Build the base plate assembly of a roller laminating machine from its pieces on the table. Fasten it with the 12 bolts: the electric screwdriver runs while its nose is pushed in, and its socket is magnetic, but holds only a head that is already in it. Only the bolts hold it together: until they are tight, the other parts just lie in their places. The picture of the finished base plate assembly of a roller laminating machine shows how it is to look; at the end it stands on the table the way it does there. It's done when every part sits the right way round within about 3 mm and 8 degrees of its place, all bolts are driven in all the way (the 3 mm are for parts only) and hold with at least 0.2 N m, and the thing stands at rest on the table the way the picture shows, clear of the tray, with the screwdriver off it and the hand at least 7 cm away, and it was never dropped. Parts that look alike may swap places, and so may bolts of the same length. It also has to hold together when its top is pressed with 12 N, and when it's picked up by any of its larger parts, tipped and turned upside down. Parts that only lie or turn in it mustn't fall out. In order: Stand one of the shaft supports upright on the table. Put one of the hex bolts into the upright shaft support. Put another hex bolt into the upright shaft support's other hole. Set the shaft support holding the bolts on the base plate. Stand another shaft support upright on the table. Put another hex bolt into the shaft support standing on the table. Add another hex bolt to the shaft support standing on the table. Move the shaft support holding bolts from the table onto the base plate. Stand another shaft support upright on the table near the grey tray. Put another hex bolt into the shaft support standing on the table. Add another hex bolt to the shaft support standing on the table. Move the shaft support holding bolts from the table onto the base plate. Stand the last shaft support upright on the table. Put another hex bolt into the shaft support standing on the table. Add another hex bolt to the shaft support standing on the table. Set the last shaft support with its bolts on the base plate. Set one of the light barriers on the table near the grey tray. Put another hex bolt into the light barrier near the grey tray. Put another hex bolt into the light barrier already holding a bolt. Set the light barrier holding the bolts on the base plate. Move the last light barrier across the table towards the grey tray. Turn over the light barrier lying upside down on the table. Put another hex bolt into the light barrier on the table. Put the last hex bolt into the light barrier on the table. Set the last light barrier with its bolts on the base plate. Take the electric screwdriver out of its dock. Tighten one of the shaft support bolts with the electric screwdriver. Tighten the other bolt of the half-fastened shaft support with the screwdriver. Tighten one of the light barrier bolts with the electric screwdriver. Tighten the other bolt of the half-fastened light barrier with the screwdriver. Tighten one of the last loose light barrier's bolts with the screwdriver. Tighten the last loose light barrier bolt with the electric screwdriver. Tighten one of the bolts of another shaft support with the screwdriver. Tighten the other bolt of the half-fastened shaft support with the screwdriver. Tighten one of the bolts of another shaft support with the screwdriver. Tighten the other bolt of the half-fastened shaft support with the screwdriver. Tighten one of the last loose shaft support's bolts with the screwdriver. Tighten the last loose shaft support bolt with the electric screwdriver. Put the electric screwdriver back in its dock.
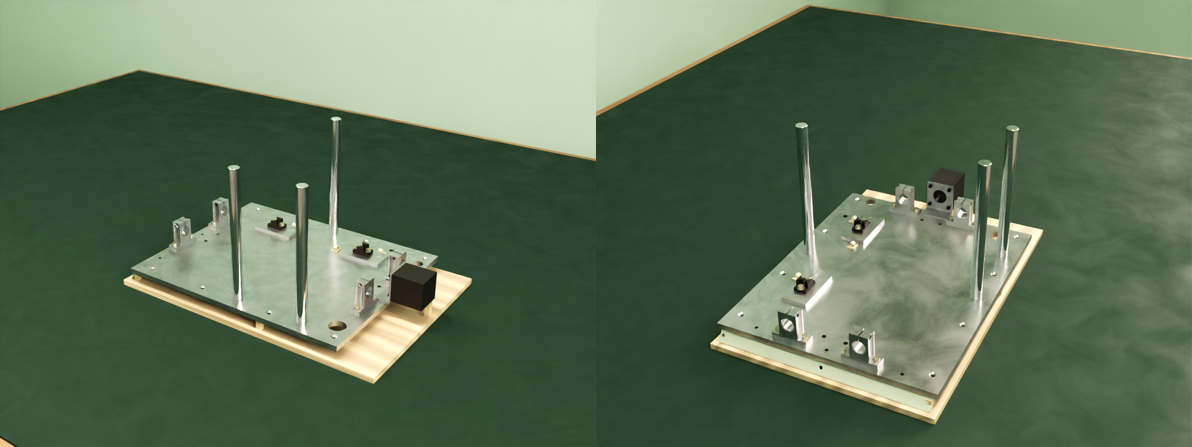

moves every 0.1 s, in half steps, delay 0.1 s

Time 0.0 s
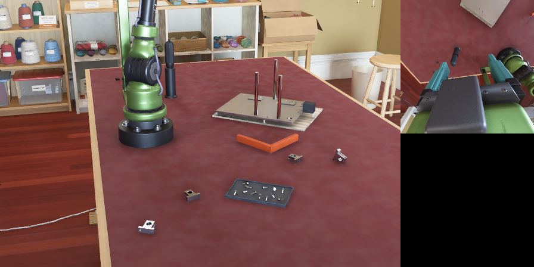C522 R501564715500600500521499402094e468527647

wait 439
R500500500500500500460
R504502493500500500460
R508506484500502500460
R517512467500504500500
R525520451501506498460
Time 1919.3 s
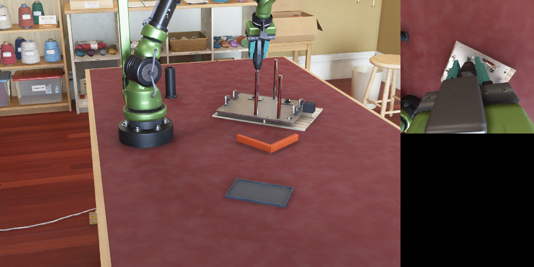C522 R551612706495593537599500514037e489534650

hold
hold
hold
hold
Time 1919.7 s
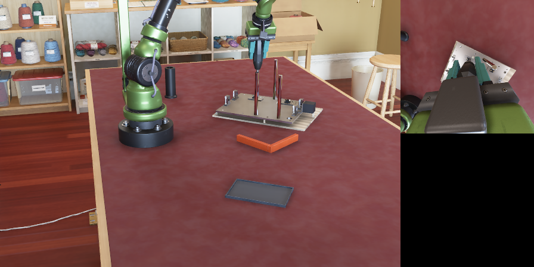C522 R551612706495593537599500514037e489534650

hold
hold
hold
hold
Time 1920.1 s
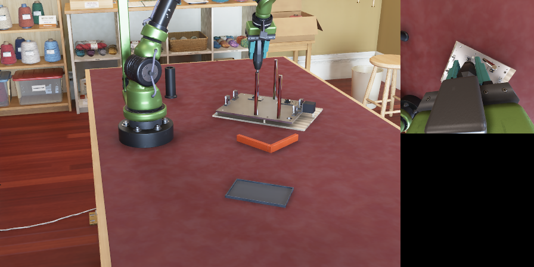C522 R551612706495593537599500514037e489534650

hold
hold
hold
hold
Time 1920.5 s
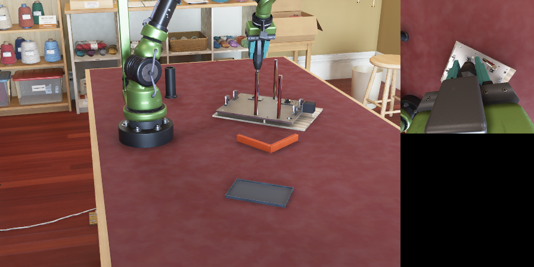C522 R551612706495593537599500514037e489534650

hold
hold
hold
hold
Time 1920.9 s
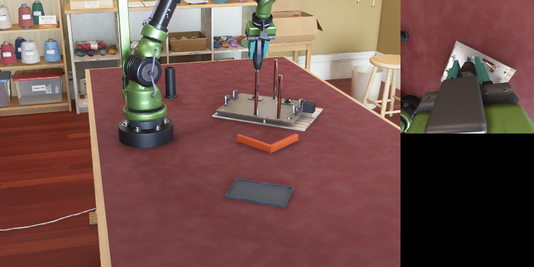C522 R551612706495593537599500514037e489534650

hold
hold
hold
hold
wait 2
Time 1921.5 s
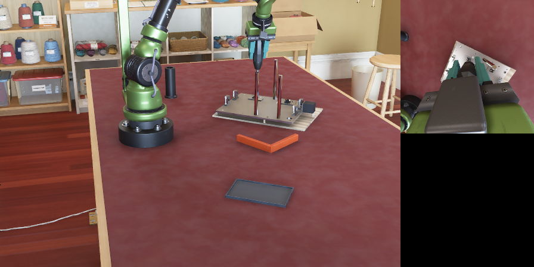C522 R551612706495593537599500514037e489534650

hold
hold
hold
hold
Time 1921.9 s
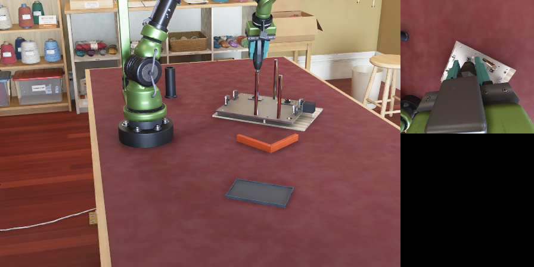C522 R551612706495593537599500514037e489534650

hold
hold
hold
hold
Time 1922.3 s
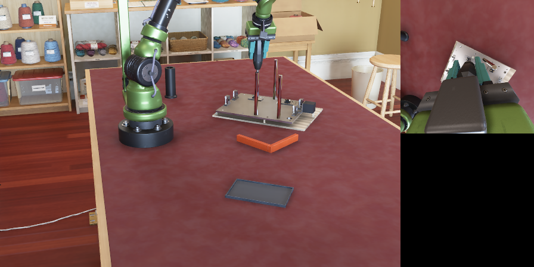C522 R551612706495593537599500514037e489534650

hold
hold
hold
hold
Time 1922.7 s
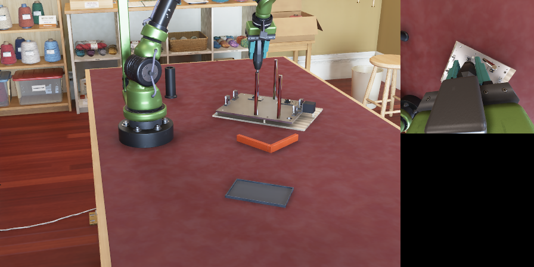C522 R551612706495593537599500514037e489534650

hold
hold
hold
hold
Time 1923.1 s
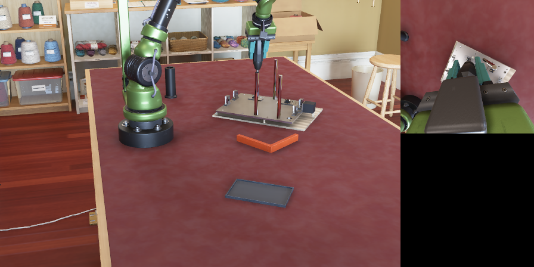C522 R551612706495593537599500514037e489534650

hold
hold
hold
hold
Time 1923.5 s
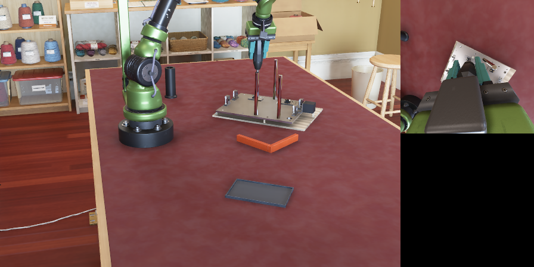C522 R551612706495593537599500514037e489534650

hold
hold
hold
hold
